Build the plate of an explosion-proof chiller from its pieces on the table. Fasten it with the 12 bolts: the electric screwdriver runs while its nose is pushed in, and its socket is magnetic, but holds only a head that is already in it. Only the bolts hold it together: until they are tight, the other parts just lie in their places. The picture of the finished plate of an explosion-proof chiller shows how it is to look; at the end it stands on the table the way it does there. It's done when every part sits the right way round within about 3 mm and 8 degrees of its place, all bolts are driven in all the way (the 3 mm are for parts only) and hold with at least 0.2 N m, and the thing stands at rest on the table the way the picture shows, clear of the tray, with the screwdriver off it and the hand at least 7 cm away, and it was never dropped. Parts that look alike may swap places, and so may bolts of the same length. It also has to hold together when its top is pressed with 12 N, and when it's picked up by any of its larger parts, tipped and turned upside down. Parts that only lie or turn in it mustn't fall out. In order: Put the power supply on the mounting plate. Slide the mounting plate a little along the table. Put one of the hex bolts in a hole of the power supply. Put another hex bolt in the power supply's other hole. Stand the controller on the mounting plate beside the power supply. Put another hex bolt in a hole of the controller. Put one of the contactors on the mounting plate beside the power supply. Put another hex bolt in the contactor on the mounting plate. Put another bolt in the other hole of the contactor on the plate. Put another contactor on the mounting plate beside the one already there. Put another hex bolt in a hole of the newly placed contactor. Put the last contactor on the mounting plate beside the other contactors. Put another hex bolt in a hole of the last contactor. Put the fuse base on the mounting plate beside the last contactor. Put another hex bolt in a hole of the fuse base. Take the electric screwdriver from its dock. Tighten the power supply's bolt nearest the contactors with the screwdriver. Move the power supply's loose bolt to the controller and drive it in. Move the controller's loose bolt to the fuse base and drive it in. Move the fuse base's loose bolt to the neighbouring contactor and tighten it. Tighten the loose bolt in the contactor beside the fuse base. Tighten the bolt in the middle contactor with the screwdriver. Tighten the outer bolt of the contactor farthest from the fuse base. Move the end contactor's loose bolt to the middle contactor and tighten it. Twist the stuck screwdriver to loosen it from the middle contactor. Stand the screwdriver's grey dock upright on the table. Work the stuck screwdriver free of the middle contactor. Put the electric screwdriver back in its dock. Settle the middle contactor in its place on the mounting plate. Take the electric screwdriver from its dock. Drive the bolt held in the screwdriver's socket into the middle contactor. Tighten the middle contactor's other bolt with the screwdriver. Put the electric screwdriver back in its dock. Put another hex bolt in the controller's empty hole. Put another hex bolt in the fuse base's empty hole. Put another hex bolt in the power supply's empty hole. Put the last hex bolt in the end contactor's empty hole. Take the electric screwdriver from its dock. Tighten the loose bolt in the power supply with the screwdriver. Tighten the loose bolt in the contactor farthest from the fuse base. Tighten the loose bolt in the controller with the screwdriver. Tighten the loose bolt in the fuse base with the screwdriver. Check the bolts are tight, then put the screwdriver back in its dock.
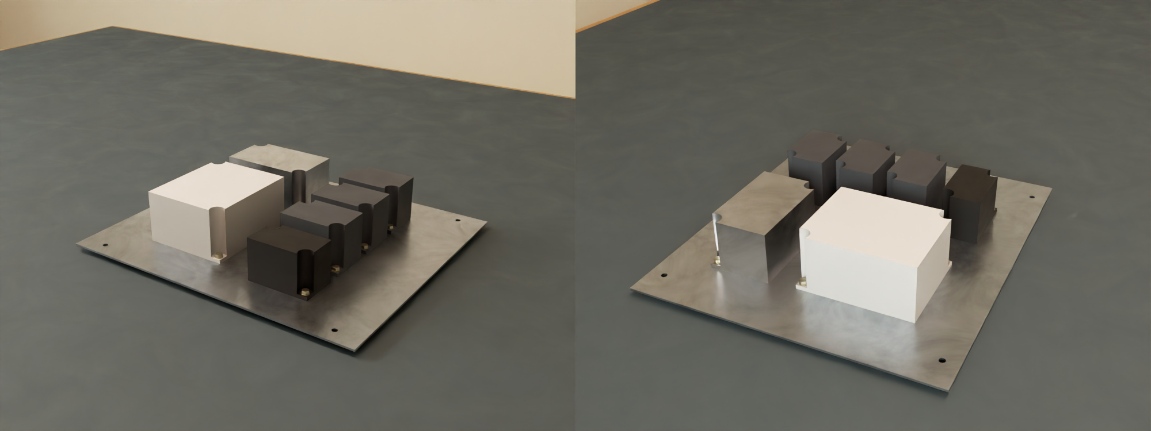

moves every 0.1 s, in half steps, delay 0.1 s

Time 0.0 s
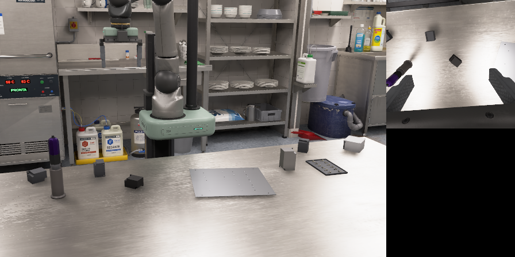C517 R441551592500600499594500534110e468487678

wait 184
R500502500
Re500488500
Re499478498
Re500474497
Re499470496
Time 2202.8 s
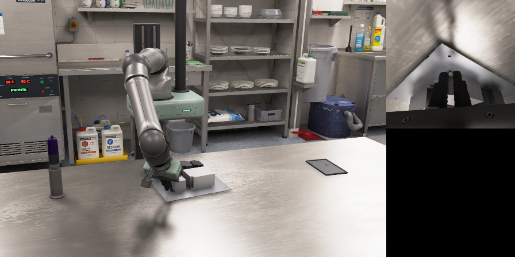C517 R481642547519583552406501533008e452552593

R517446496494498502500
R536460512488496505500
R557482528482494507514
R572498539478492508500
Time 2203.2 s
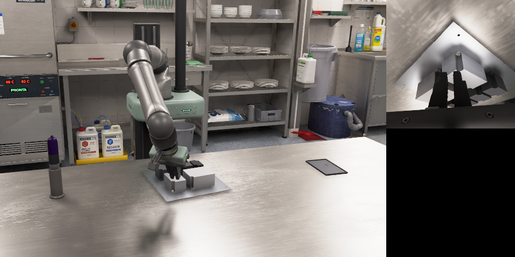C517 R488632547516587546405501531008e452541595

R583508545475490508500
R588512549472490508500
R590512547472490508500
R587508544474490506500
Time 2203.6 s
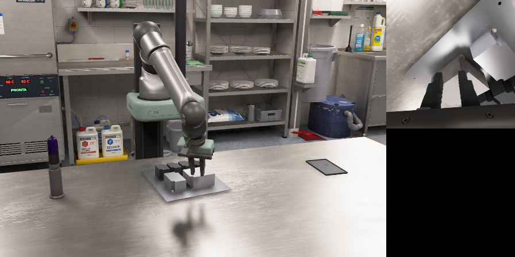C517 R506634557507596529403500523022e461525599

R584508544474490506500
R586508543471490506500e588458536
R590508542471490506500
R590510544473490505500
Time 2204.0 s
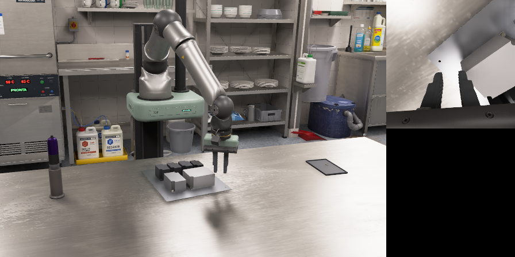C517 R526636567501600508401500516022e478516605

R587512544473490505500
R589508543473492505500
R592502540471490503500
R590502542473490502500
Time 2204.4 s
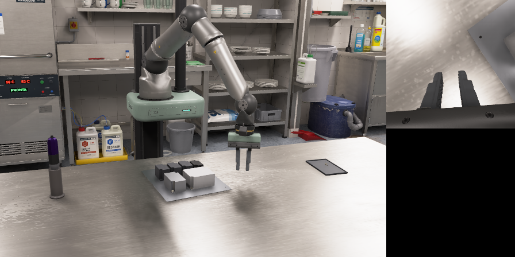C517 R549639578498599484400499507022e506511621

R590504544473490502500
R590506544470490502500
R593506545470490502500
R591506543472490500500e593530613
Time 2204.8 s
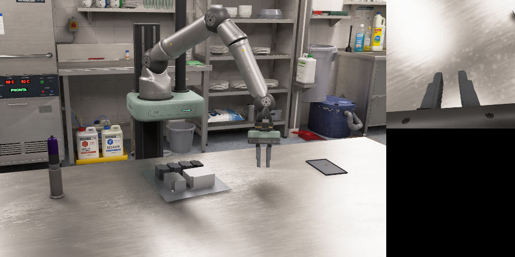C517 R567640587499594466400499501022e523512635

R589506543472490500500
R591506546470490499500
R591508543470490499500
R591508546472490498500
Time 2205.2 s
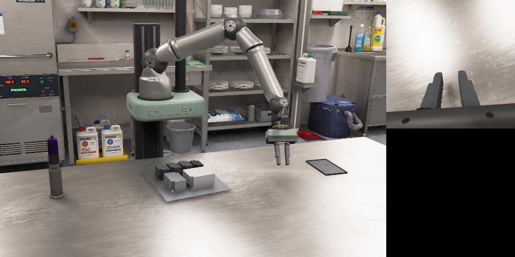C517 R587642596502585447400498493022e542520660

R591506549472490498500
R591504549472490498500
R590504544471490496500
R590504544471490496500
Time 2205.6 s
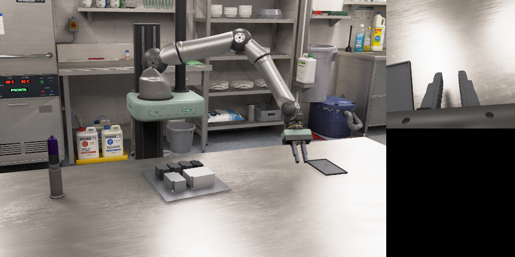C517 R607643607508571431401498486022e551534679

R591504549472490495500
R586504546475490495500
R576504540476492497500
R558504532481494496500
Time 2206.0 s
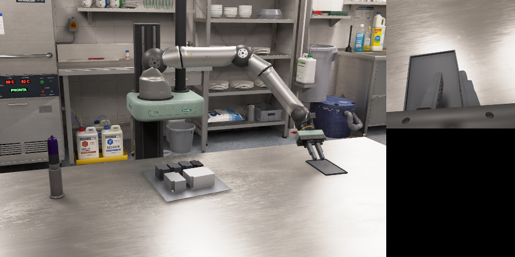C517 R627644616516556418402497480022e554551689

R538504520489494496500
R519500510495496497500
hold
hold
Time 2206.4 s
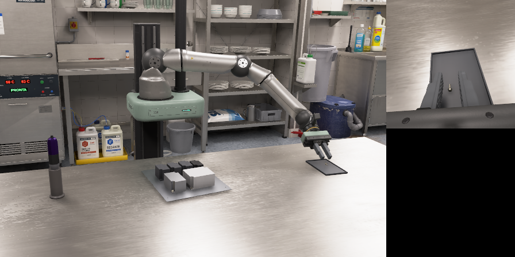C517 R634644620519549415403498477022e555562691

hold
R502500499
hold
hold
hold
